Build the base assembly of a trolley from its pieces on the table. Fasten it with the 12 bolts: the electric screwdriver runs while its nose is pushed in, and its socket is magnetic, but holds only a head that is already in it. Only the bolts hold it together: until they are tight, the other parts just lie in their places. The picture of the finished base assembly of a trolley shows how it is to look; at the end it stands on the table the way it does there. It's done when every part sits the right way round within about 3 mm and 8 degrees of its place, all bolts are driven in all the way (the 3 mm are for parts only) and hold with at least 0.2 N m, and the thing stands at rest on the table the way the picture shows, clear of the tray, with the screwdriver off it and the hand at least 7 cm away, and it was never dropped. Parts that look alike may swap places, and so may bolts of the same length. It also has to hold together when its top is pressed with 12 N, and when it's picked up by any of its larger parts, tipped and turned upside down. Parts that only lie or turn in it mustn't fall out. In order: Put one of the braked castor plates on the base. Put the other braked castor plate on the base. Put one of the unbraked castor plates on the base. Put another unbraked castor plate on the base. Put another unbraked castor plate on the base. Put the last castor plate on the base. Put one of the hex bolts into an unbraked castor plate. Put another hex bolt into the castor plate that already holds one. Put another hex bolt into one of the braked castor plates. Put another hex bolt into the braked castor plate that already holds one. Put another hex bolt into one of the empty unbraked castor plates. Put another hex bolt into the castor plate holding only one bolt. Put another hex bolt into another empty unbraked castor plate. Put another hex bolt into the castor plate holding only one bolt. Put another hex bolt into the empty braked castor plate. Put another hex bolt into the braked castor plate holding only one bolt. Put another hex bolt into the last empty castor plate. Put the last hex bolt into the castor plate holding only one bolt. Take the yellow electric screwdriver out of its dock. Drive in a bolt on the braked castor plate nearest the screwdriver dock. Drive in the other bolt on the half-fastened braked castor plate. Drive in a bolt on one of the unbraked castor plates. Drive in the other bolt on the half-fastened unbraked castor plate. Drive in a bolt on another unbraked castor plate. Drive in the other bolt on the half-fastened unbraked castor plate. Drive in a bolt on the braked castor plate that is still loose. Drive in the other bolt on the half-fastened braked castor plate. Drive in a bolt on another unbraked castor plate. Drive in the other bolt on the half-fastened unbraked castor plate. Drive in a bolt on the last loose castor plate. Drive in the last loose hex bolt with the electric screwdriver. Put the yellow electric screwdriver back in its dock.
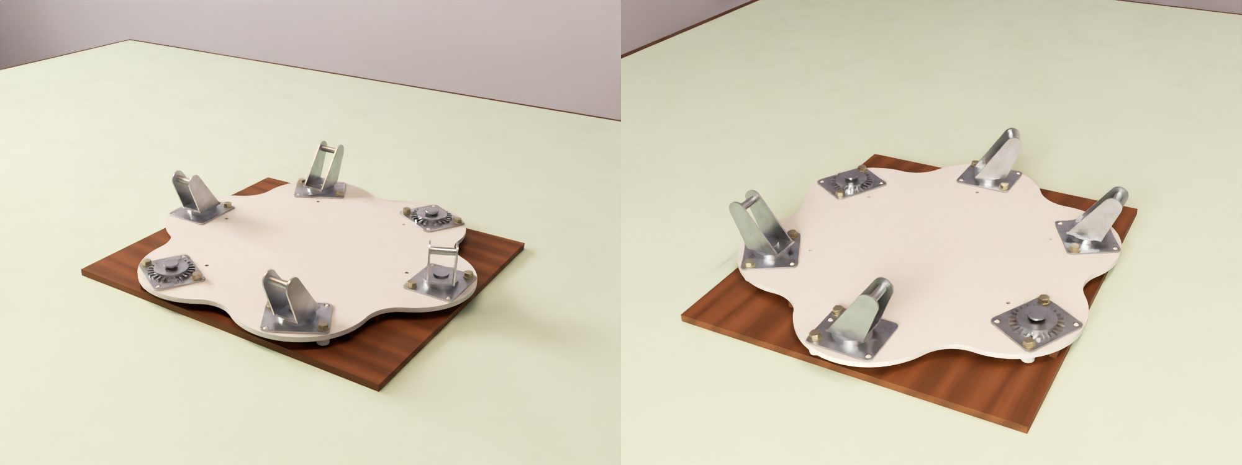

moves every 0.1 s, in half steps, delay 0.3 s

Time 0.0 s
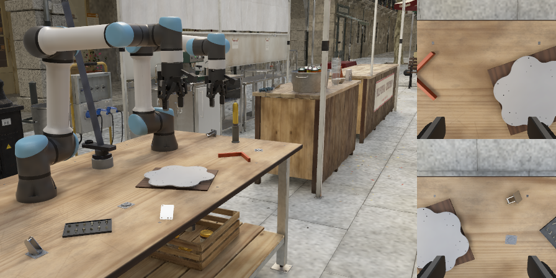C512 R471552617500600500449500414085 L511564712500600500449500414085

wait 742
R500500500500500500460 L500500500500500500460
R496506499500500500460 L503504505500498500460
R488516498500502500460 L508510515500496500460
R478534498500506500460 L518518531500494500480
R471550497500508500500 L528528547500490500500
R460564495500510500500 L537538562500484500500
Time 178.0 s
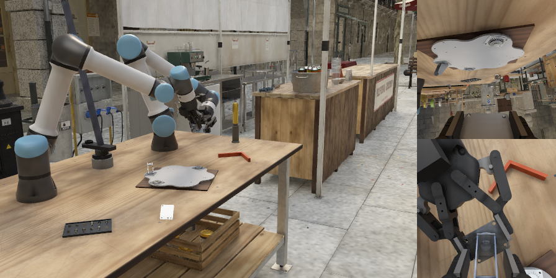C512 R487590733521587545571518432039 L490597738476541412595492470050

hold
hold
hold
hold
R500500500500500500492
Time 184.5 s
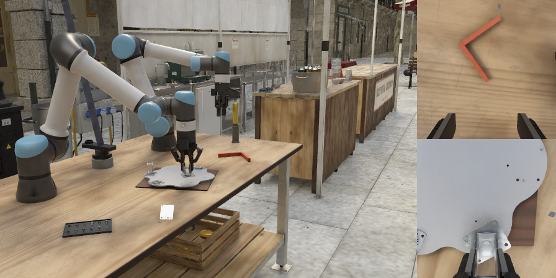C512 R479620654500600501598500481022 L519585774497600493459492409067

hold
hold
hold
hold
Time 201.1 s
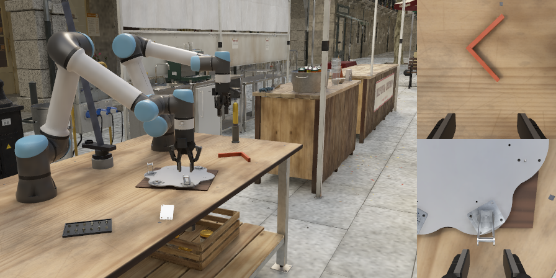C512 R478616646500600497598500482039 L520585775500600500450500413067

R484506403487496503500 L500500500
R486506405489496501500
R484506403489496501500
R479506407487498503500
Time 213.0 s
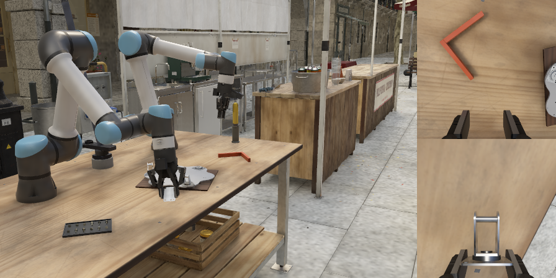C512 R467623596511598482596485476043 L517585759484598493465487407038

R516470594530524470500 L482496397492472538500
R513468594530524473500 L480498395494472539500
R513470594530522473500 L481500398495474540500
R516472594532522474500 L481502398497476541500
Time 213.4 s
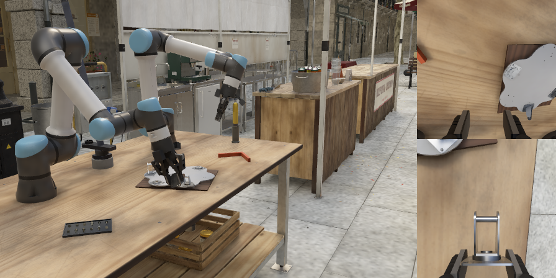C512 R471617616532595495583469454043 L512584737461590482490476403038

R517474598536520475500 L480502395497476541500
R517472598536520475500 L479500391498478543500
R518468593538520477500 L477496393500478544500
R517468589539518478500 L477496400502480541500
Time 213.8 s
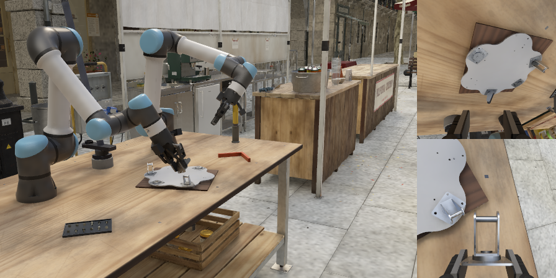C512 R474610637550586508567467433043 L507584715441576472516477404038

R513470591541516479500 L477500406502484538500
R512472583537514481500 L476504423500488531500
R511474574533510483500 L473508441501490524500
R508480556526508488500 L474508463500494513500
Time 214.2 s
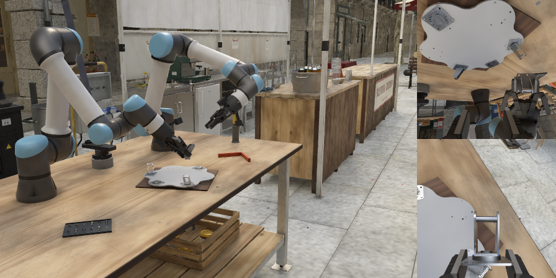C512 R478604657566572520550478417043 L502583692426556464535487407038

R506488536518504491500 L481510482
R505492519512502495500 L489508494499498502500
R502498510
R500500503 L500500500
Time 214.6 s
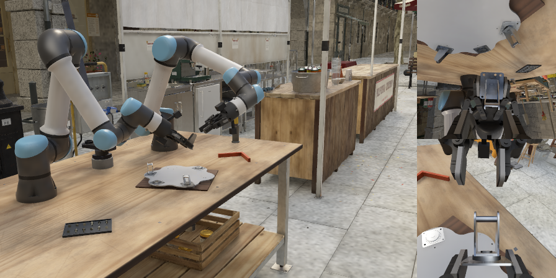C512 R480598671575560529542491409043 L496585681420546461541494409038

hold
hold
hold
hold
hold
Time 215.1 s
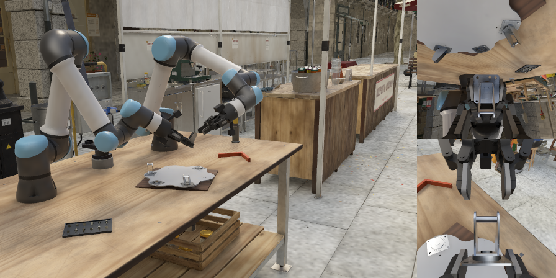C512 R481598673576557530541494409043 L495586681420545460542494409038

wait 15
L497502497
L494506495
L486510491
L481516489499500502500
L476518488
L473518488
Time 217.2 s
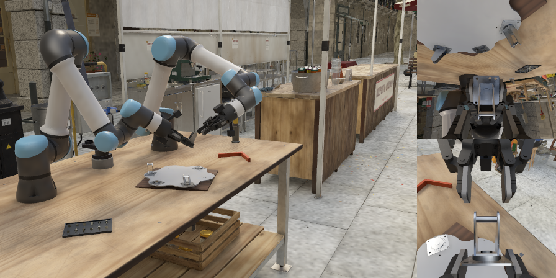C512 R481598673576557530541494409043 L494587680420545460542494409038

L476514488
L481510489
L485506493
L493502496
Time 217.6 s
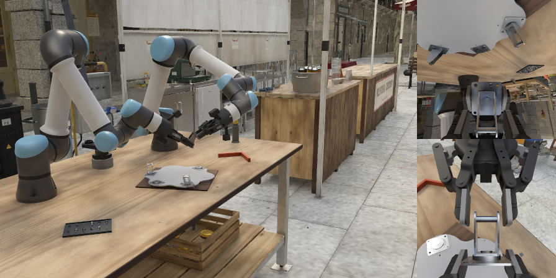C512 R481598673576557530541494409043 L489591677420544460542494409038

L498500499
hold
L500500500500500500476
hold
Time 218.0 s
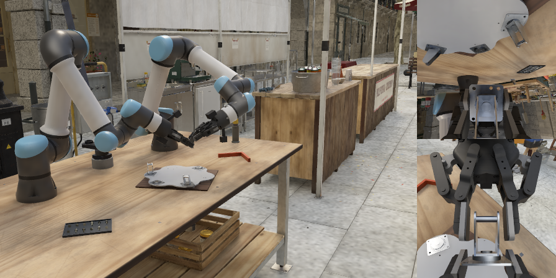C512 R481598673576557530541494409043 L486592676420545460542494409038

hold
hold
hold
L500500500500500500492
hold
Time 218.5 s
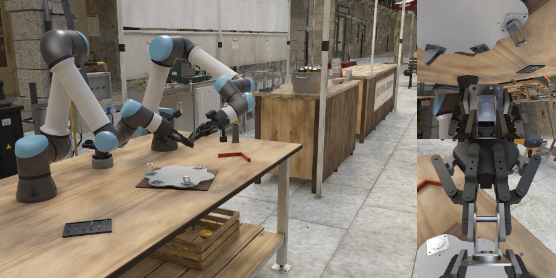C512 R481598673576557530541494409043 L486592676420545460542494409021

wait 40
R500500500498500499517
hold
hold
hold
hold
hold
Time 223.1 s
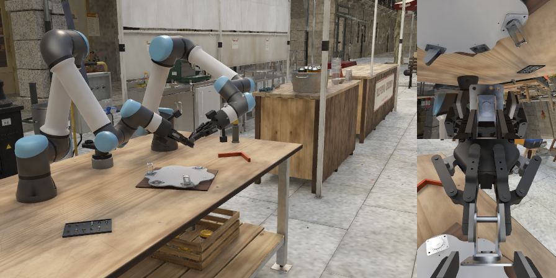C512 R481598673576557530541493409060 L486592676420545460542494409021

hold
R497496497 L500500500
R491490495 L500502500498502499500
R481484492 L502504501495506491500
R472480487502500501500 L504508501488512480500
R460480477503502505500 L507512501482520469500
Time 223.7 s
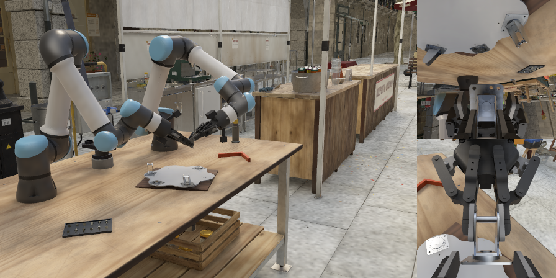C512 R480598673577557530541493409060 L486592676420545460542494409021

R449482465505506509500 L509520505475528458500
R439490454507510514500 L512524507470534449500
R435502446512514517500 L515526507469540446500
R431508440513516522500 L516526506472546446500
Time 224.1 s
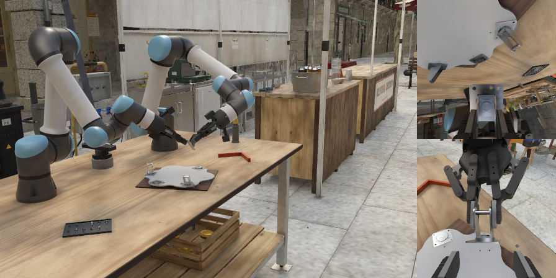C512 R473593669576558530540496408060 L488594676424554464528477407021

R430510431512518523479 L515524504474548447500
R428512427512518523500 L515522504475552448500
R425516427514520524500 L516524506480554449500
R427516429512520523500 L516524506484556450500
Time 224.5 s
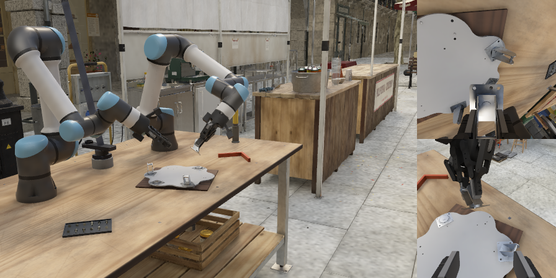C512 R458593657571564528530508405059 L491600678439574471484453413021

R427514429512520523500 L516524506487560453500
R425514430511522525500 L513524506492562454500
R426514433511522525500 L513524506495564456500
R426512433509522523500 L515524504498566459500
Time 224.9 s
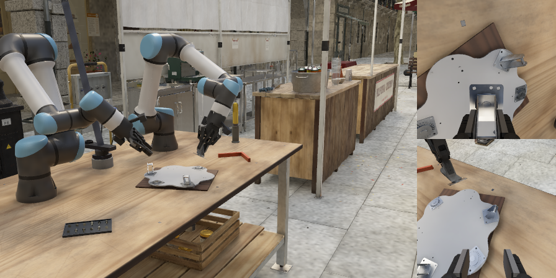C512 R442597641565572526514522403039 L495605679458589480435456439021

R425510430509522523500 L516526506504566461500
R426510426509524523500 L513528506505562465500
R429512423509524523500 L511530506506552471500
R427514421508522525500 L509534505505538478500
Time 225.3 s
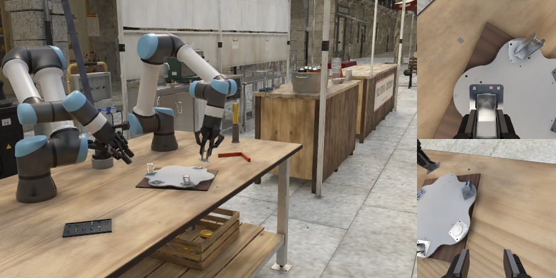C512 R425600627557579522494531405039 L498611680481598492404479481021

R428514424506522524500 L503538503505524488500
R424516426508524522500 L502536501504512493500
R425514427506524521500 L501524498
R428514424506526521500 L501512498
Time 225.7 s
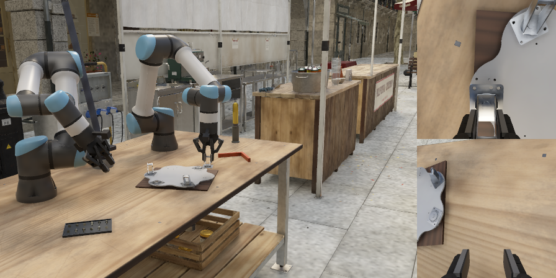C512 R409602611548586519472535411039 L500618681498600499401498515021

R427516421506526521500
R429514426503526521500
R430510428503526521500
R430510428503526521500
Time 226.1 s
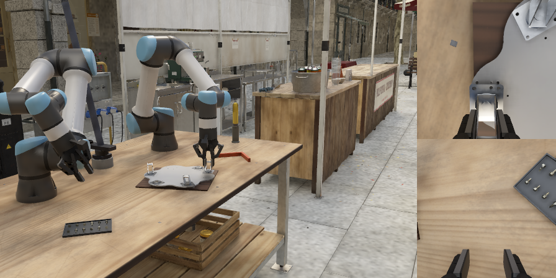C512 R393606595540590516451535420039 L501622681500600500402500518021

R428512427502526520500
R430514428500526518500
R428514424500528518500
R428512427500528518500
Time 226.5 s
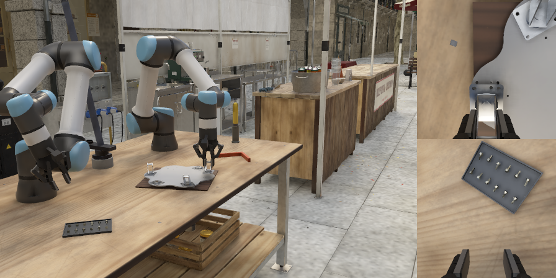C512 R378608579530595512432530433039 L501622681500600500402500518021

R428510430499528517500
R428510427497528516500
R428514424497528516500
R428516424497528519500
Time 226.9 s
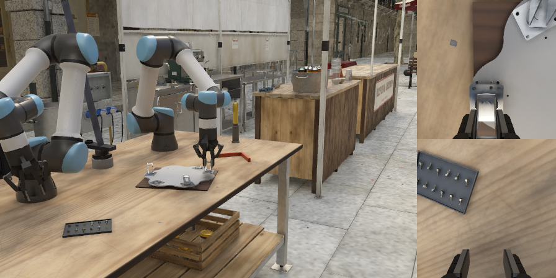C512 R362611564520598508417521449039 L501622681500600500402500518021

R426518426496528517500
R433518431494528516500
R439518436496526515500
R447522448495522512500
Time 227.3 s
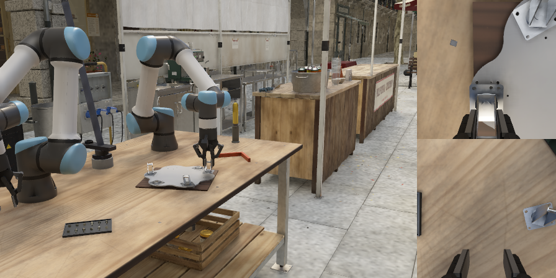C512 R346614548510599505406511468039 L501622681500600500402500518021

R461526462495516509500
R475526477496510507500
R486520491
R494510501
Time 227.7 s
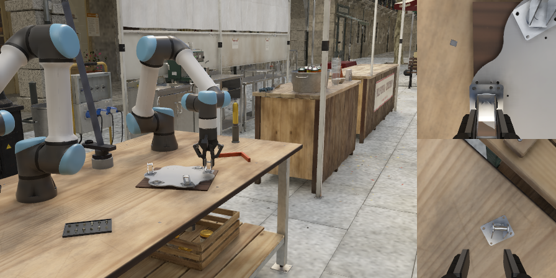C512 R333618537502600501401502485039 L501622681500600500402500518021

R499504502
hold
hold
hold
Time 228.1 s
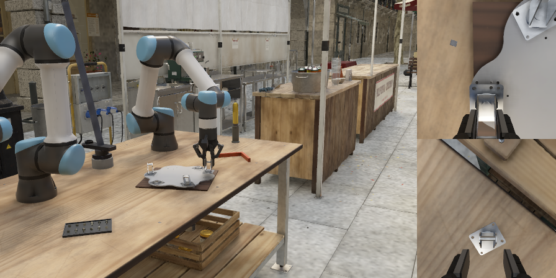C512 R331622535500600500401500487039 L501622681500600500402500518021

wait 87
R498502499 L498504499
R498506499 L498508499
R498512499 L500514500
R500520500498502499500 L500516500
R500528500 L500514500
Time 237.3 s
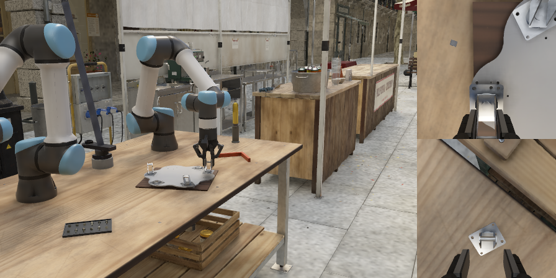C512 R331622535499600500401500487039 L501623681500600500402500518021

R498530499 L500510500
R498528499 L500506500
R499524502 L500504500
R499516504 L500502500
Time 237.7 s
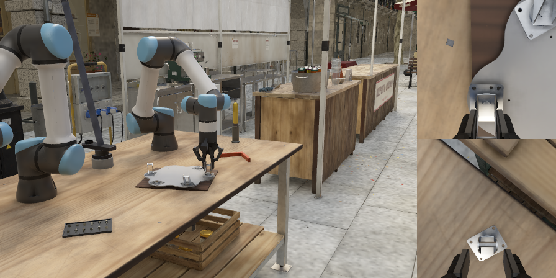C512 R331626535500600500401500488039 L501626681500600500402500518021

R499508502 L500502500
R498504499 L500502500
hold
L500502500
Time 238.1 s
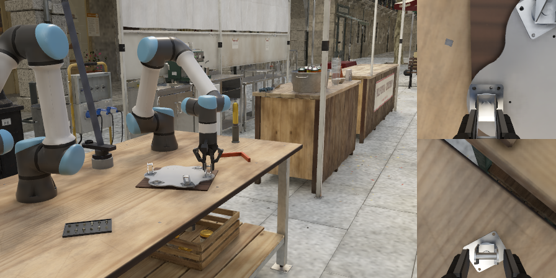C512 R330631535500600500401500488039 L501627681500600500402500518021

R500500500500500500476
L502502501
hold
hold
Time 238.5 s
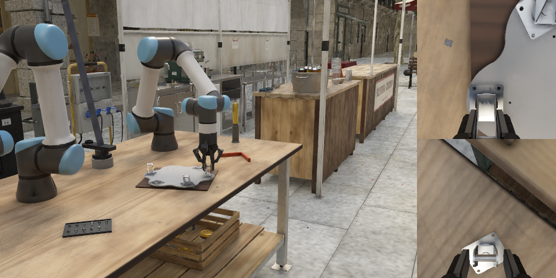C512 R330632535500600500401500488039 L500627680500600500402500518021

hold
R500500500500500500492
hold
R500494500
R502488501
R500478500
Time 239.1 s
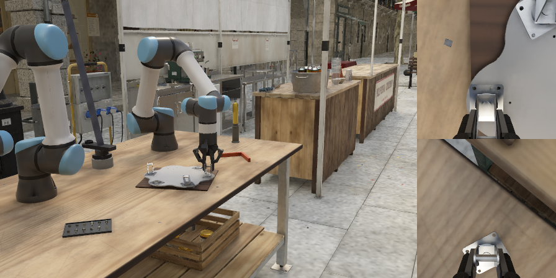C512 R330632535500600500401500488022 L501627681500600500402500518021

R500468500
R500470500
R500478500
R499490502
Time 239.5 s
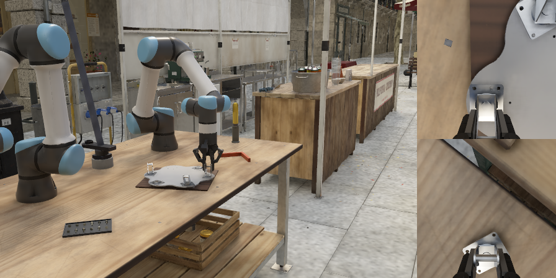C512 R330628535500600500401500488022 L501627681500600500402500518021

hold
R500500500
hold
hold
